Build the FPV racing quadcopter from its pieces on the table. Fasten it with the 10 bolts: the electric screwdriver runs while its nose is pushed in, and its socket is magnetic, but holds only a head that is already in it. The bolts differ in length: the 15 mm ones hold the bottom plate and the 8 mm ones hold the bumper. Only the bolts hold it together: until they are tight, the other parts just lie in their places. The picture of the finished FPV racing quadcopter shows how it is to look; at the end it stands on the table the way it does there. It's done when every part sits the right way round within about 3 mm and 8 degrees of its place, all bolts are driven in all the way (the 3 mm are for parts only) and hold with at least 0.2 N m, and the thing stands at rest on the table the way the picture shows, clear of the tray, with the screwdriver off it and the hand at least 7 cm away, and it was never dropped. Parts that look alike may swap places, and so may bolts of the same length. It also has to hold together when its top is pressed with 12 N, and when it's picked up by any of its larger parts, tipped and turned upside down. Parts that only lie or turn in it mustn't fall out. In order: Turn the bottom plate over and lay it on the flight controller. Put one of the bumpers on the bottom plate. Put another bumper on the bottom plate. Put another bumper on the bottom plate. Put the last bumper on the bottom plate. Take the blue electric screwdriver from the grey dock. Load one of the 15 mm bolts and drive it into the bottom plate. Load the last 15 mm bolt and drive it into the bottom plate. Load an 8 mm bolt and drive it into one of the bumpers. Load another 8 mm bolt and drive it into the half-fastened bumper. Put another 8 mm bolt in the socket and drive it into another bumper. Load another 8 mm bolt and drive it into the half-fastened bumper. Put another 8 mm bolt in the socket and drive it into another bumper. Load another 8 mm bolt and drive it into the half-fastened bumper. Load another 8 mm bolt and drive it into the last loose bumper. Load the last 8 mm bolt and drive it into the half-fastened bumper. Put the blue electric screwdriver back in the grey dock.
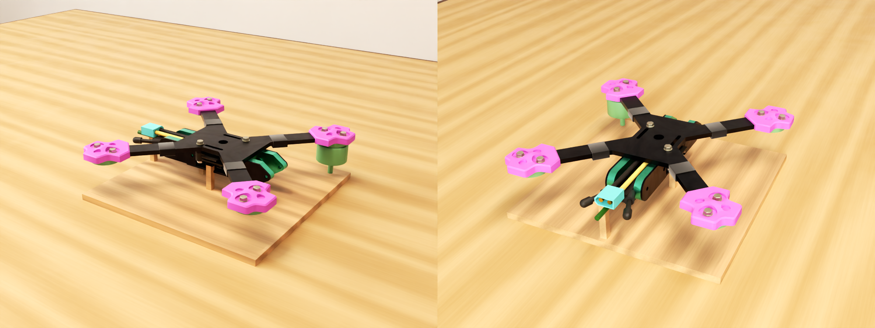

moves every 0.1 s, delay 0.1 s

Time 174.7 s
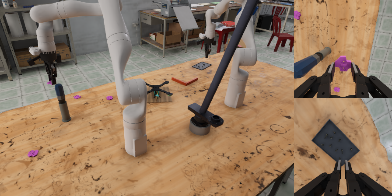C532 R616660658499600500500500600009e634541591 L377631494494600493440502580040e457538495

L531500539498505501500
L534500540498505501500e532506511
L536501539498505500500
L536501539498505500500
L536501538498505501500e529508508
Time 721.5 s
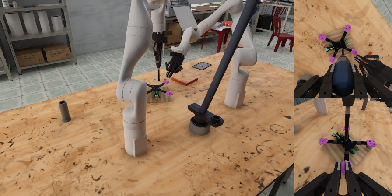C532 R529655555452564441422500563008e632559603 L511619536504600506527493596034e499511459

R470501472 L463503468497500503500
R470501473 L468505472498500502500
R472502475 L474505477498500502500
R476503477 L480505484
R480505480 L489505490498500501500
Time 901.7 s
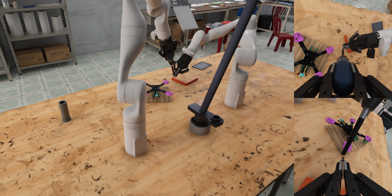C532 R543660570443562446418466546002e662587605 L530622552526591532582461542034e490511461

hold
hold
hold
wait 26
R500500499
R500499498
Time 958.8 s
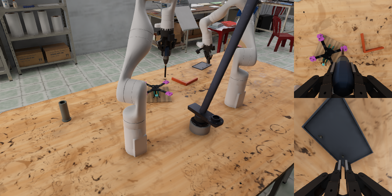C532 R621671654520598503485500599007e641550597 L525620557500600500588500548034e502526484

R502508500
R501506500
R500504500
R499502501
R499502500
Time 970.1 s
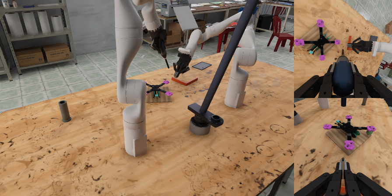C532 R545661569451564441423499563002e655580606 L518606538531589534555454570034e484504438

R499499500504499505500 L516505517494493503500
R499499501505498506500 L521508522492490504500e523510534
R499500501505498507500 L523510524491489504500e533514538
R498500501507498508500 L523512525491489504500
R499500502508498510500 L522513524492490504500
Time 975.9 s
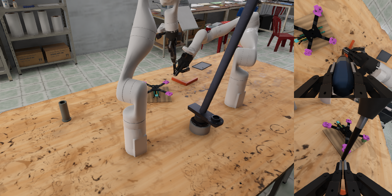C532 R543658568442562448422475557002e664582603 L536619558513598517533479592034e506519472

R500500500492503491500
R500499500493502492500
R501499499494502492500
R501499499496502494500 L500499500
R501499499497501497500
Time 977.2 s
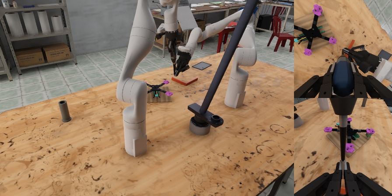C532 R544658568451564441423500563002e655577605 L536619558513598517533479592034e506519472

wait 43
R500500500500500500514
R500500500500500500503
hold
R501499501
R501498501 L499497498
R501496502 L499496494500500501500
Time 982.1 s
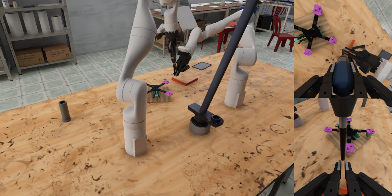C532 R544658568451564441423500563008e655577605 L536620558513598517533480592034e506519472

R500496500 L498496487499500501500
R496495496 L497498479497500502500
R491496490e494499502 L493499470496500503500
R485497484 L493499460495500504500
R480498479 L492500454495500505500
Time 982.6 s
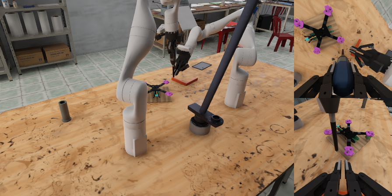C532 R542655565451564441423500563008e654576605 L534619547510599512534485593034e505516467

R476498473 L492502453494500505500
R473499471 L492504456494500504500
R472499469 L493505460495500504500
R472499470 L494506466495501504500
R473500470 L495505474496500503500
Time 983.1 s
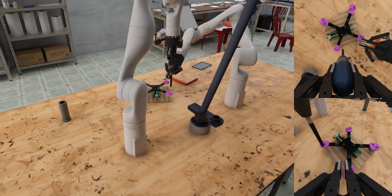C532 R528655550452564440422500563008e640572608 L530621524502600503535496594034e503510454

R474502470 L496505482497500502500
R476504473 L499505490
R479506477 L501504495
R483507482 L500503498
R487507486
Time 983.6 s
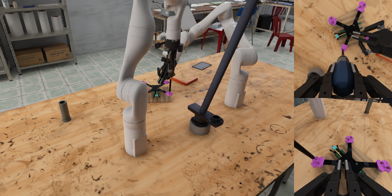C532 R516657536452564440422500563008e621569608 L529624517500600500535500594034e503509452

R492507490 L500500500
R496506494
R499504497
R499502498
hold
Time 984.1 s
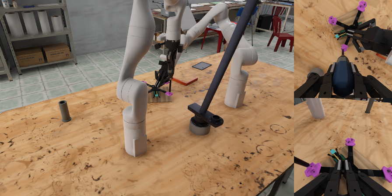C532 R512660532451564441423500563008e614570609 L529624517500600500535500594034e503509452

hold
hold
hold
hold
hold
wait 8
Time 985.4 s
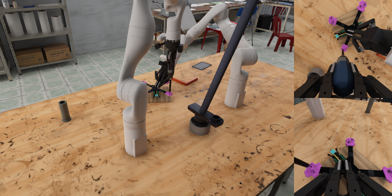C532 R512660532451564441423500563008e613570609 L529624517500600500535500594034e503509452

hold
hold
hold
hold
hold
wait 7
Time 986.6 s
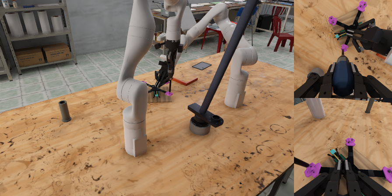C532 R512660532451564441423500563008e613570609 L529624517500600500535500594034e503509452

hold
hold
hold
hold
hold
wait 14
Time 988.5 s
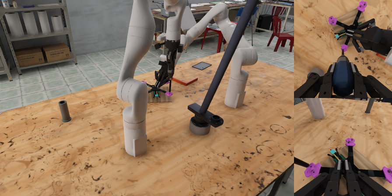C532 R512660532451564441423500563008e613570609 L529624517500600500535500594034e503509452

hold
hold
hold
hold
hold
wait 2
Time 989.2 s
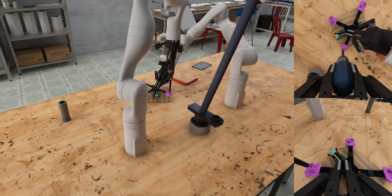C532 R512660532451564441423500563008e613570609 L529624517500600500535500594034e503509452

hold
hold
hold
hold
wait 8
R500501500 L500500500
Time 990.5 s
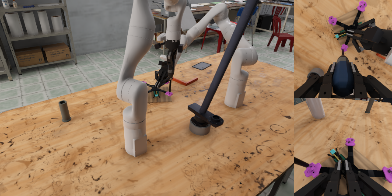C532 R512660532451564441423500563008e613570609 L529624517500600500535500594034e503509452

R500502500 L500501500
R501503500 L499502500
R501504500 L499502501499500500500
R500505500 L500502501
R500505500 L500501500
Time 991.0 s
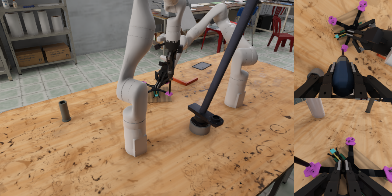C532 R513661532451564441423500563008e613571609 L529625517500600500535501594034e503509452

R500504500
R500503500
hold
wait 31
L500500500
hold
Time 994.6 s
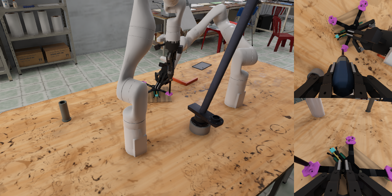C532 R513662532451564441423500563008e613572609 L529626517500600499535501594034e503509453

L500501500
L500501501
L500502500
L500501500
L500501500
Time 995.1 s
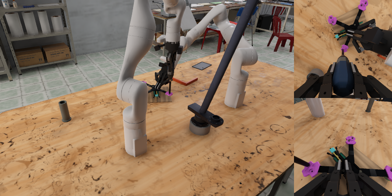C532 R513662532451564441423500563008e613572609 L529627517500600499535501594034e504510453

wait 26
L500500500
L500502500
L500505500
L500507499
L500506499
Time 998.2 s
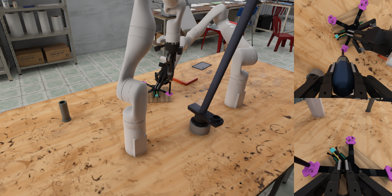C532 R513662532451564441423500563008e613572609 L529628517500600499535501594034e504510454

hold
L500505499
hold
hold
L500506499
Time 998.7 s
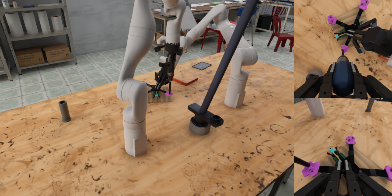C532 R513662532451564441423500563008e613572609 L529628517500600499535501594034e504510454

hold
hold
hold
hold
L500506499
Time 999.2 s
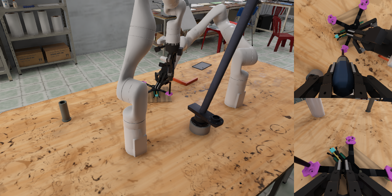C532 R513662532451564441423500563008e613572609 L529629517500600499535501594034e504510454

hold
hold
hold
hold
hold
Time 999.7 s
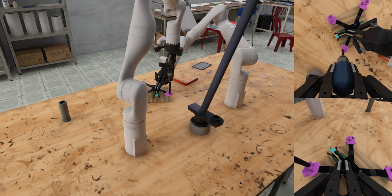C532 R513662532451564441423500563008e613572609 L529629517500600499535501594034e504510454

hold
hold
hold
hold
hold
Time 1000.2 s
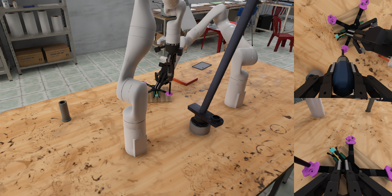C532 R513662532451564441423500563008e613572609 L529629517500600499535501594034e504510454

hold
hold
hold
L500505499
hold
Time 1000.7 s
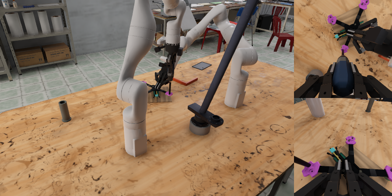C532 R513662532451564441423500563008e613572609 L529629517500600499535501594034e504510454

L500505500
hold
hold
hold
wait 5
Le491500506
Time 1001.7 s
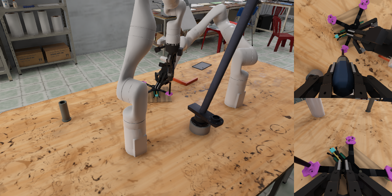C532 R513662532451564441423500563008e613572609 L529629517500600499535501594034e504510454

hold
hold
hold
L500505499
hold
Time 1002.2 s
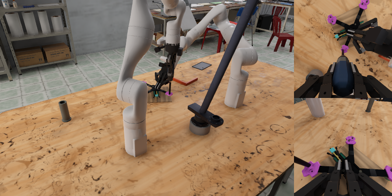C532 R513662532451564441422500563008e613572609 L529629517500600499535501594034e502510456

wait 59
L500504499
L500503499
L500501499
L500500499
L500498499
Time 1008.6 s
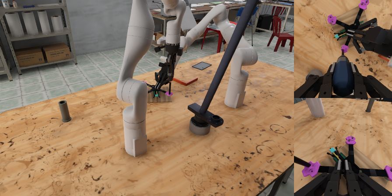C532 R513662532451564441422500563008e613572609 L529629517500600499535501594034e502510455

L500494499
L500490500
R501501500 L500485500
R501499501 L500484500
R504495505499502498500 L500486499
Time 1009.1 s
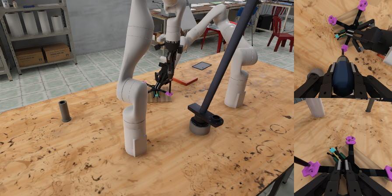C532 R513662532451564441423500563008e613572609 L529625517500600499535501594034e501509453

R506491510499504496500 L500488500
R510489517498507492500 L500491500
R514488523497511489500 L500493501
R519491532496515485500 L500496500
R524494536495517481500
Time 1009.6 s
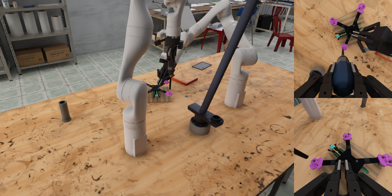C532 R517658539452568444430510571008e619564606 L529620517500600499535501594034e500508452

R526496540495519480500
R526497539495520480500
R528499539495522480500
R532500540496523480500
R534500541497523481500
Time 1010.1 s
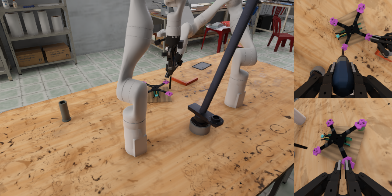C532 R530656559460579453468536588008e625546596 L529619517500600499535501594034e500508451

R535500540497523481500
R535501540498524482500
R534501539499525483500
R533501540499525484500
R533500540500524484500
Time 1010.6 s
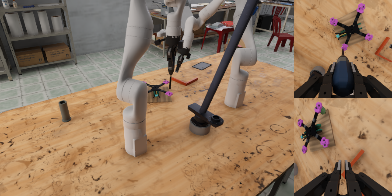C532 R549656581470589465522542588008e626533584 L529619517500600499535501594034e500508451

R534500538500523486500
R534500536501523487500
R536501536502524488500
R535500536502524488500
R537501537503525488500
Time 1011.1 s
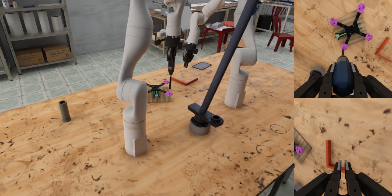C532 R567656601479595477567531567008e624527578 L529619517500600499535501594034e500508451

R538503535503525489500e497498498
R539505535504524490500
R540507535504524491500
R539509533504524492500
R539511532505524492500
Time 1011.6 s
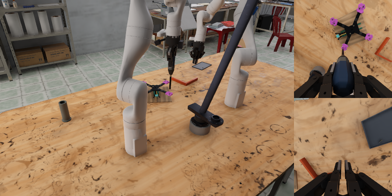C532 R587658621490599489594513530008e622526577 L529619517500600499535501594034e500508451

R535514528505521493500
R529516523504518494500
R522516517503514496500
R515515512503509497500
R509514507502505498500
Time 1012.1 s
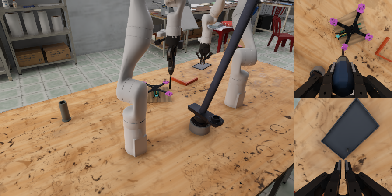C532 R604665635498600498600502494008e620530582 L529619517500600499535501594034e500508451

R504511503501503499500
R502507501
R500505500
R500503500
hold
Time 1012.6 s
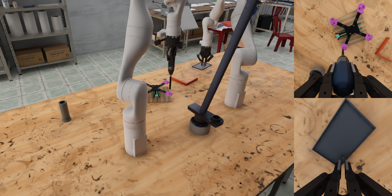C532 R607670637500600500599500488008e619533585 L529619517500600499535501594034e500508451

hold
hold
hold
R499500500
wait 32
R500500500503500500500
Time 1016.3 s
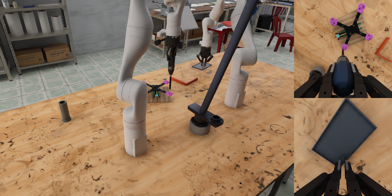C532 R607671637500600500599500489008e619533585 L529619517500600499535501594034e500508451

R500500501507500499503
R500501502511499498503e496489488
R499501502514499498503
R499501501515499498495
R498499502515499498500
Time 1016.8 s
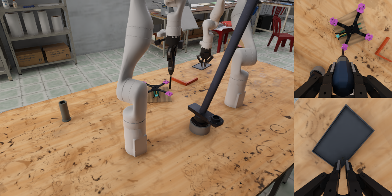C532 R607671637502599514599500489011e617529580 L529619517500600499535501594034e500508451

R500500501514500498500
R499500501514500499495
R499501501514500499500
R499500502514499498500
R499501501511499498500
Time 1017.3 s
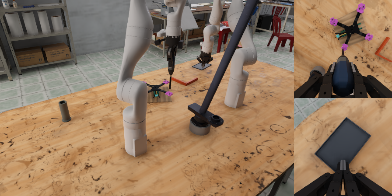C532 R606671638503592539599501490000e604526575 L529619517500600499535501594034e500508452

R500501501508500498500
R501503501
R500504501
R501503503
R500501506501500500500
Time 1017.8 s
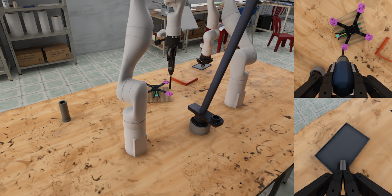C532 R606672639505587549600500490000e593529574 L529619517500600499535501594034e500508451

R501500506
R502500505
R501500505
R501500506
R500500505
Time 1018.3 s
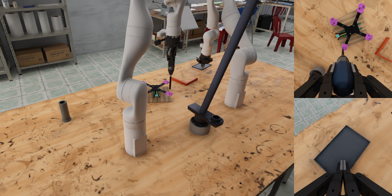C532 R607673642505586550600500490000e593530575 L529619517500600499535501594034e500508451

R500500504
R500499502
R500496502
R499493500
R499492500
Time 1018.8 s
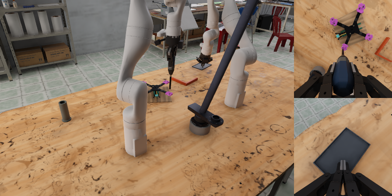C532 R607672644505586550600500490000e594530576 L529619517500600499535501594034e500508451

R500494500
hold
hold
hold
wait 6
R500500500498500500500
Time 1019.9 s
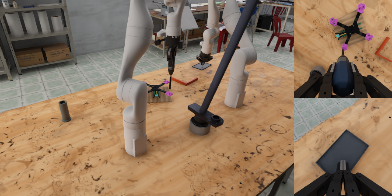C532 R607670644505586550600500490000e595528574 L529619517500600499535501594034e500508451

R500500499496500500500
R501499500493500501500
R501501499490500501514
R501500500488500501506
R500500498486500502500
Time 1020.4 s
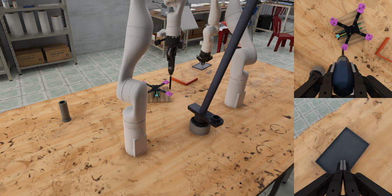C532 R607670643505591542600499490000e603527575 L529619517500600499535501594034e500508451

R502500498486500502507
R501501498485500502500e523508512
R500501498484500502500e513512515
R500501498484500503508
R500501498484500503500
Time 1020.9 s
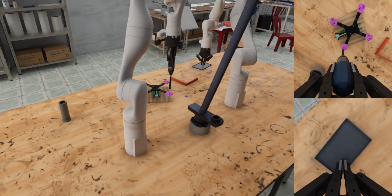C532 R607670642503599517600499490005e615529581 L529619517500600499535501594034e500508451

R501501498483500502500
R500500498484500502503
R501501498485500502500
R501501498487500501500
R500502499491500501500
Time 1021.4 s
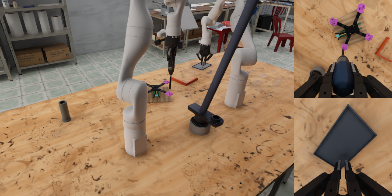C532 R607670641499599489600500491008e620540591 L529619517500600499535501594034e500508451

R500502499495500501500
R501501499497500500500
hold
hold
R500500501
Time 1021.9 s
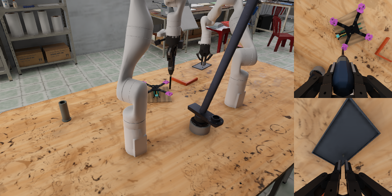C532 R607670641498598479600500491008e621545595 L529619517500600499535501594034e500508451

hold
hold
hold
hold
hold
hold
hold
R500500500
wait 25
R500502500
R500504500
R501507499
